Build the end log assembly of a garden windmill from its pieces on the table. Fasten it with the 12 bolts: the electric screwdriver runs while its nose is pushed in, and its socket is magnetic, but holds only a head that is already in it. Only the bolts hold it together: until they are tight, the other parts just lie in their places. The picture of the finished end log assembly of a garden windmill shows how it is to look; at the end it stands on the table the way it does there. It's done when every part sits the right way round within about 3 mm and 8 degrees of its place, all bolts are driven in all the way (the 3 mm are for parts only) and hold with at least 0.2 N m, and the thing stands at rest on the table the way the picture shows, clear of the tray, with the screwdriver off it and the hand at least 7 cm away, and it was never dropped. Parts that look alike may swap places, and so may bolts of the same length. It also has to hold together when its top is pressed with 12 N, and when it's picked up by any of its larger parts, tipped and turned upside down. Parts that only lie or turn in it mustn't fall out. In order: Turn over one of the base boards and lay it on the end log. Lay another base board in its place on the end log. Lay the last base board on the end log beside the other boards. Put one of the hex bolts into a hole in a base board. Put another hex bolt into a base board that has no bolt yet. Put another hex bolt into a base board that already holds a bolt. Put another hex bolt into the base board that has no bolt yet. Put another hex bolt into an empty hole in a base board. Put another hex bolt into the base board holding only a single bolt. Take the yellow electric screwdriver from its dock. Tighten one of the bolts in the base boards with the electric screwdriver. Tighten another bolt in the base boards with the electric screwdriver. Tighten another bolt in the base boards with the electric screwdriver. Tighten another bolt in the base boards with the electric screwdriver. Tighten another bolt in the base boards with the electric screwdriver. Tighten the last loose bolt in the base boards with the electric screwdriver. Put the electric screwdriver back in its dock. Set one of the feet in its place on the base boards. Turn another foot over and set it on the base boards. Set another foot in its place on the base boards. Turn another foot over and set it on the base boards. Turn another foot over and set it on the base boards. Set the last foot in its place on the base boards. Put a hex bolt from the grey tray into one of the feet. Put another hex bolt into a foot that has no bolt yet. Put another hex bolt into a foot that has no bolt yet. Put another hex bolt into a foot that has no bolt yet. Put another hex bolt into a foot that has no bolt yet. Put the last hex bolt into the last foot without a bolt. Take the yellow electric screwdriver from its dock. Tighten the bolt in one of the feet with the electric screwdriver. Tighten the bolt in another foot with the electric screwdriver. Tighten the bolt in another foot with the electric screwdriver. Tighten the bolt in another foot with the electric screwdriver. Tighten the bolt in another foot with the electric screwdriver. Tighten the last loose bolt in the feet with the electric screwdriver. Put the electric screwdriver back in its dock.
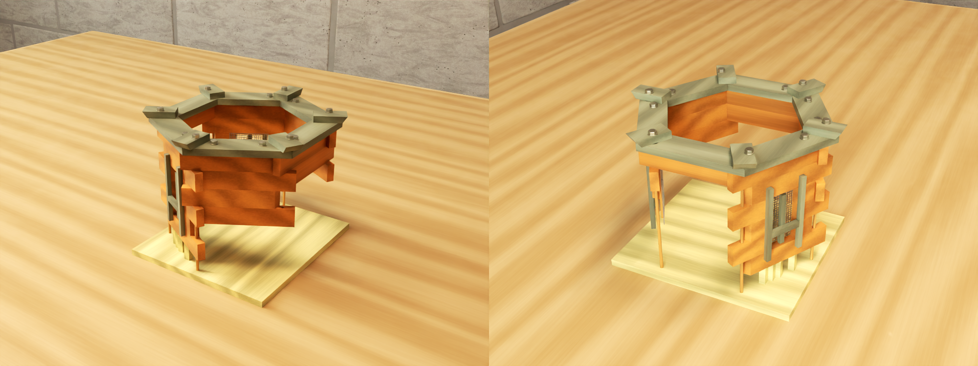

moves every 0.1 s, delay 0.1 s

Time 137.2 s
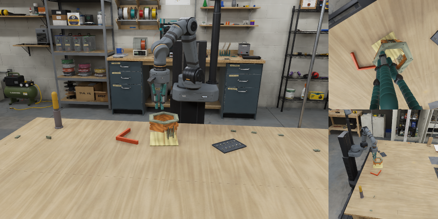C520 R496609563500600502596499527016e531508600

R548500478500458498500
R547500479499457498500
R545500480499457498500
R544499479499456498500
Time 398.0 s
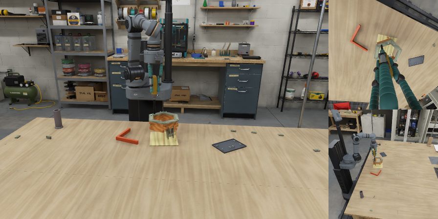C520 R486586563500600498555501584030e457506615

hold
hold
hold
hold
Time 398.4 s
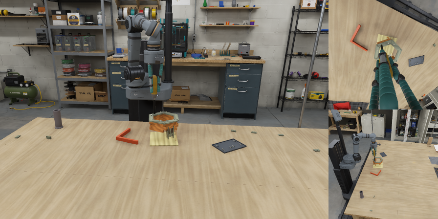C520 R486586563500600498555501584030e457506615

hold
hold
R499509500
hold
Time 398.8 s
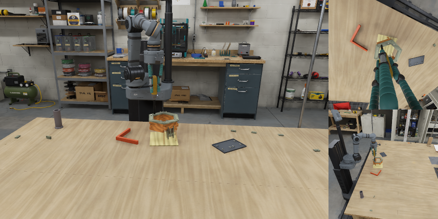C520 R486586563500600498555501584030e457506615

hold
hold
hold
hold
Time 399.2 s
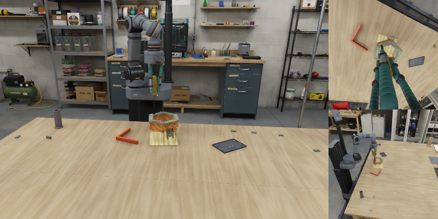C520 R486586563500600499553501585030e458506614

hold
R500507500
hold
R500507500
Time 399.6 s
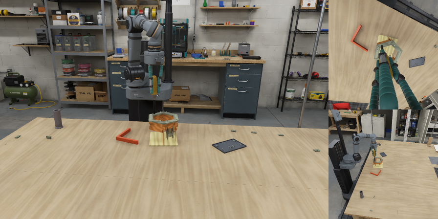C520 R486587563499600499553501585030e458506614

R500507501
R499507501
R499507500
R499508500
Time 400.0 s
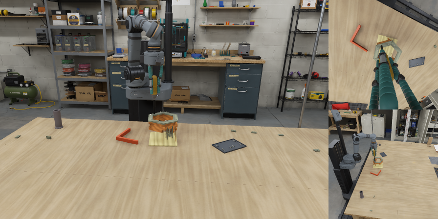C520 R486587563500600499554501584030e458506614

R500508500
hold
hold
hold
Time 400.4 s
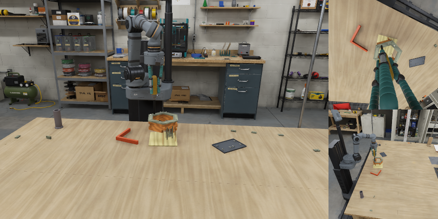C520 R486587563500600499555501584030e458506614

hold
Re507500503
R500506500
R501504500
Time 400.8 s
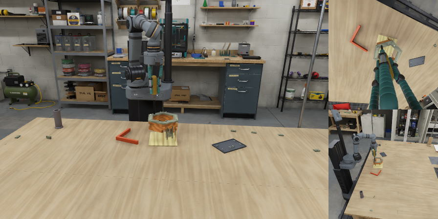C520 R486587563500600499555501584030e459506615

R500502500
R499501500
R500501500
R500502500
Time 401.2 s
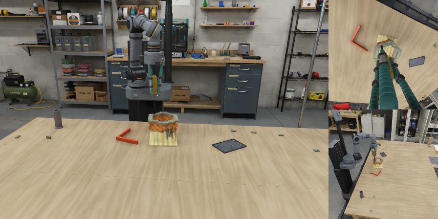C520 R486587563500600499555501584030e459506615

hold
hold
hold
hold
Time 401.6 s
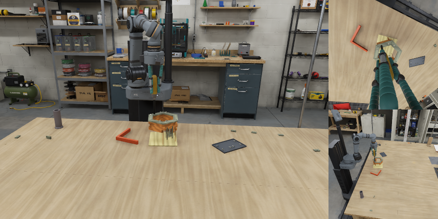C520 R486587563500600499555501584030e460506615

hold
hold
hold
hold
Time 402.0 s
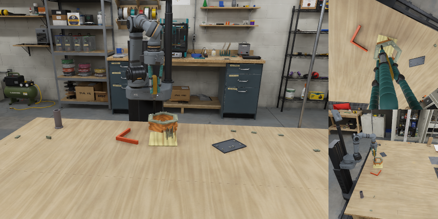C520 R486587563500600499555501584030e459506615

hold
hold
hold
hold
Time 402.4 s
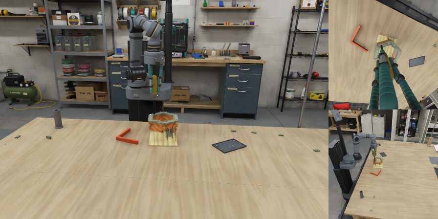C520 R486587563500600499555501584030e459506615

hold
hold
hold
hold
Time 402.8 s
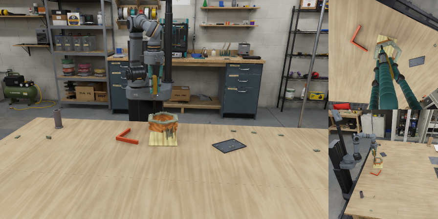C520 R486587563500600499555501584030e459506615

hold
hold
hold
hold
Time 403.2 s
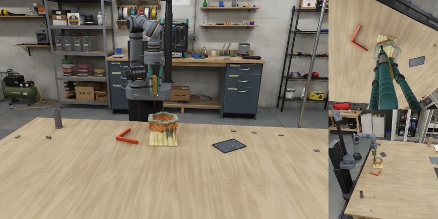C520 R486587563500600499555501584030e459506615

hold
hold
hold
hold
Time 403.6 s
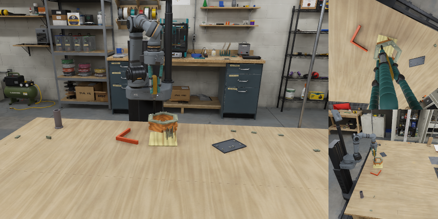C520 R486587563500600499555501584030e459506615

hold
hold
hold
hold
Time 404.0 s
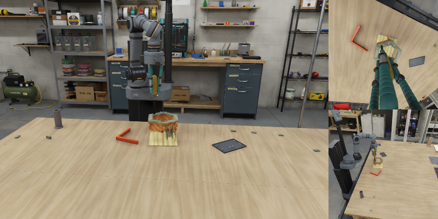C520 R486587563500600499555501584030e459506615

hold
hold
hold
hold
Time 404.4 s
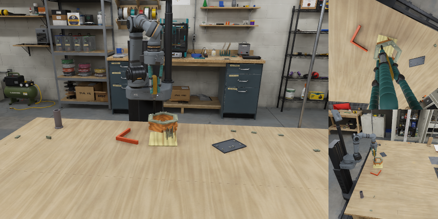C520 R486587563500600499555501584030e459506615

hold
hold
hold
hold
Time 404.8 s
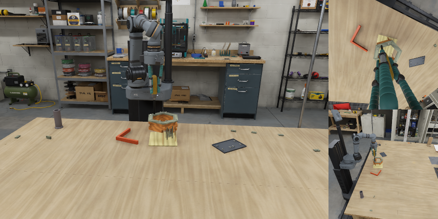C520 R486587563500600499555501584030e459506615

hold
hold
hold
hold
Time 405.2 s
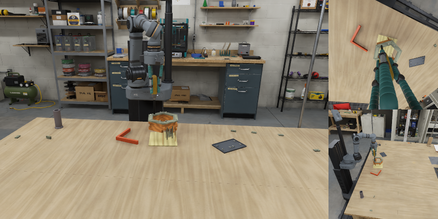C520 R486587563500600499555501584030e459506615

hold
hold
hold
hold
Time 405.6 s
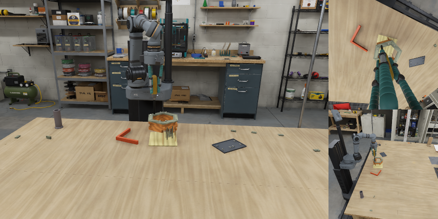C520 R486587563500600499555501584030e459506615

hold
hold
hold
hold
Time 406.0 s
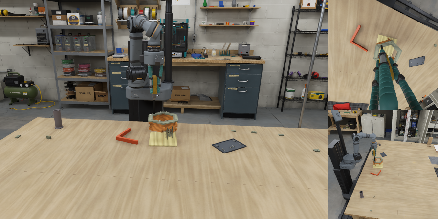C520 R486587563500600499555501584030e459506615

hold
hold
hold
hold
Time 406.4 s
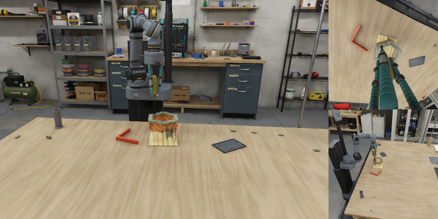C520 R486587563500600499555501584030e459506615

hold
hold
hold
hold
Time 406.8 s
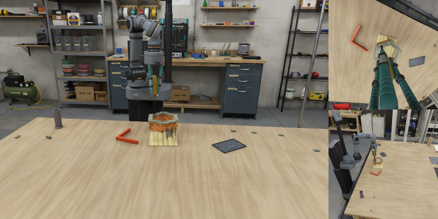C520 R486587563500600499555501584030e459506615

hold
hold
hold
hold
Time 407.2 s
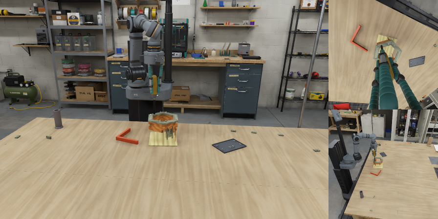C520 R486587563500600499555501584030e459506615

hold
hold
hold
hold
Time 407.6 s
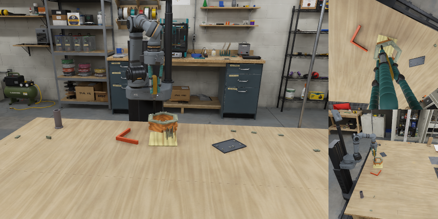C520 R486587563500600499555501584030e459506615

hold
hold
hold
R500502500
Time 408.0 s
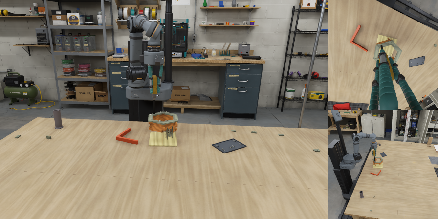C520 R486587563500600499555501584030e459506615

R501501500
R505501502498500504500
R511502506495500509500
R515502509493500513500
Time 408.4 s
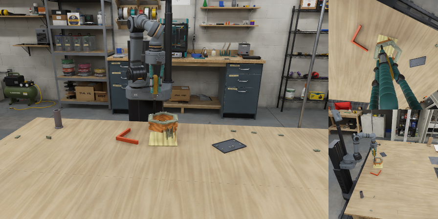C520 R488587563496600497555505584030e460506615

R516503510492500513500
R515505509493500512500
R514505508494500511500
R513506507494500510500
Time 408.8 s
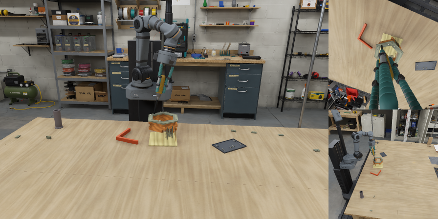C520 R494588567475596485552526582030e469506618

R512505507494499509500
R508502505497499505500
R504499502
R502497502500501500500
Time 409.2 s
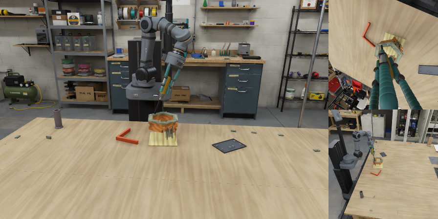C520 R499589570464591479547537580030e478506617

R504495503498500502500
R501489501502495501500
R494482498508489497500
R486482498512484492500
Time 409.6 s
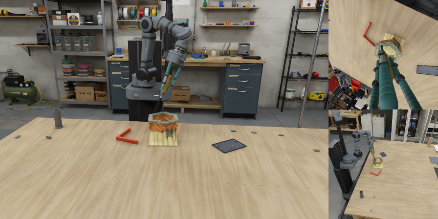C520 R499585570465591479543535583030e478506618

R484486501513481489500
R485490505513480488500
R486493505511480489500
R487496504509482490500
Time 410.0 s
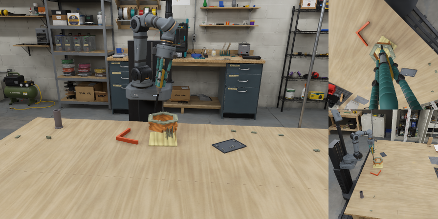C520 R493580571486599490521513597030e465506621

R489498504507484491500
R492500503505489493500
R495501503503493496500
hold
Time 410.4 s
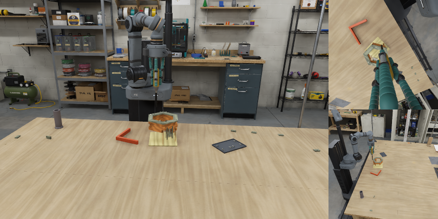C520 R488580573499600498502502600030e456506623

R500500501500499500500
hold
hold
hold
hold
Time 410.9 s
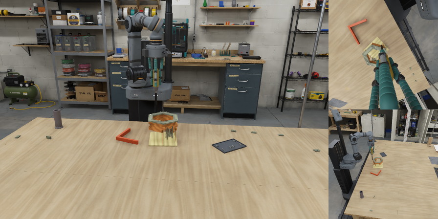C520 R488580573500600499500501600030e456506623

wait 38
R501500499
R502501498501500499500
R505501497
R506502495500499500500
R507502495
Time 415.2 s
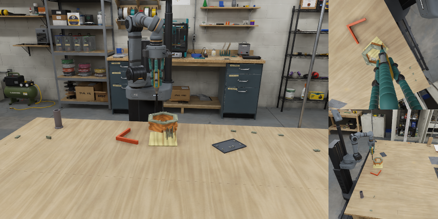C520 R490581572501600500500500600030e456506622

R507502494
R506501494
R506501494500500499500
R506502495
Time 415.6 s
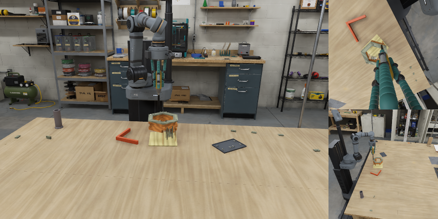C520 R492582569500600499499501600030e459506619

R505503496
R503503497
R501502499
R500502500
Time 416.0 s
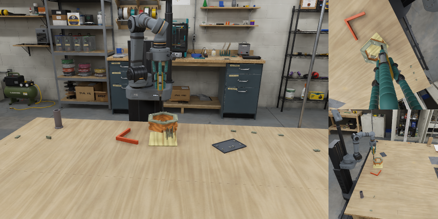C520 R494583568501600499499501600030e461506617

hold
hold
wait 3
R500501500499499500500
R500502500
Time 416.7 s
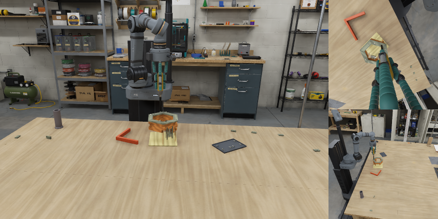C520 R494584567501600499499501600030e461506617

R500502501
hold
R500500500
hold
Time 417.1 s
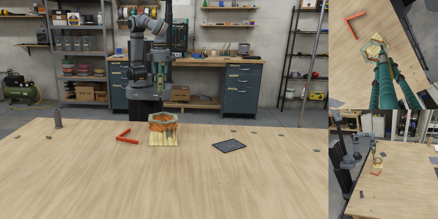C520 R494585568501600499498502600030e461506617

R501501499
hold
hold
hold
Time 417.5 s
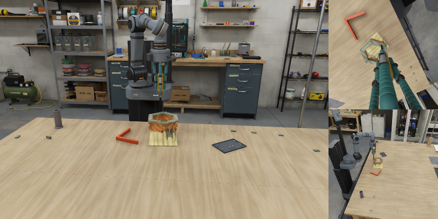C520 R494585567501600499498501600030e461506617

hold
hold
hold
R500503500
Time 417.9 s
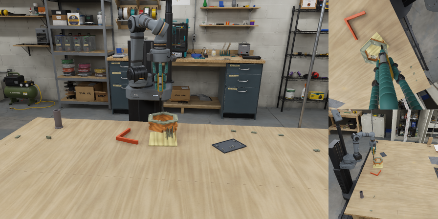C520 R494585567501600499498501600030e461506617

hold
R500503500
R500504499
hold
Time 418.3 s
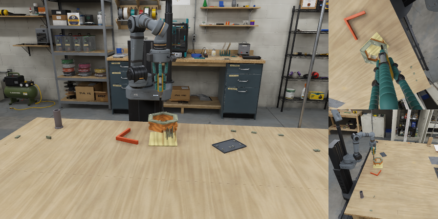C520 R494585568501600499498501600030e461506617

hold
R500504499
hold
hold
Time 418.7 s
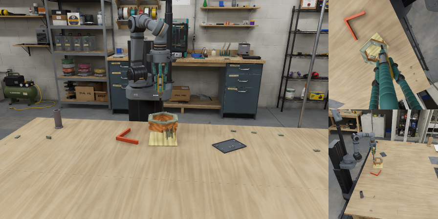C520 R494586568501600499498501600030e461506617

R500503499500501500500
R500504499
R500504499
R500504499
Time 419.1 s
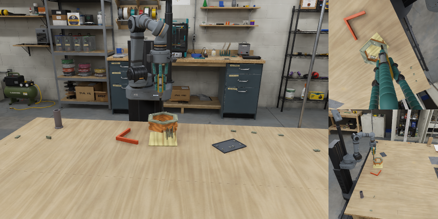C520 R494586568501600499497501600030e461506617

hold
hold
hold
R500504499
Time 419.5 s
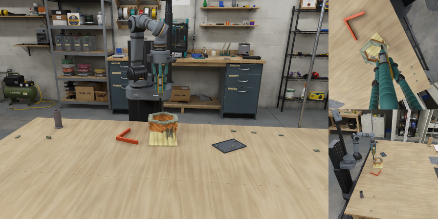C520 R494586568501600499499501600030e461506616

hold
hold
hold
hold
